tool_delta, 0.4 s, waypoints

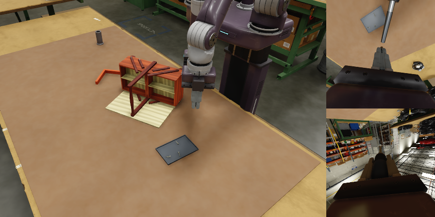R 117 500 784, -10 13 -99, 100 0 -10, 34. L 102 508 632, 0 100 -1, 100 0 -10, 2. Base. Camera 802, 0 64 77, 100 0 0

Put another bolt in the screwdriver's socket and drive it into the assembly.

R499500500500500500466 L502499500500501500498 B500500500
